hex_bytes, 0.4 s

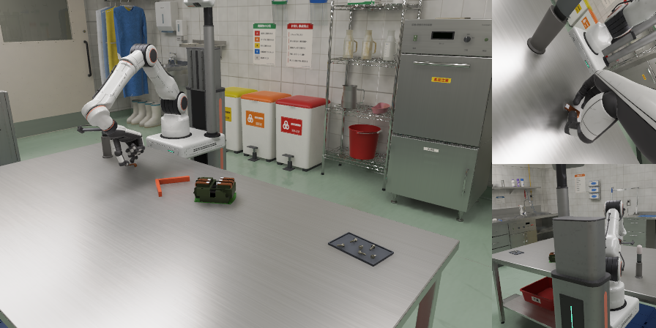R -504 591 1711, 23 97 -7, 32 0 95, 7, tips 24 46 154, 25 87 157, 9 61 105, -14 57 94, -30 55 85. Base. Camera 598, 0 33 95, 100 1 0

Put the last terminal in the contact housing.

819803838800800800F41800800800800800800800800800800800800800800800800800800
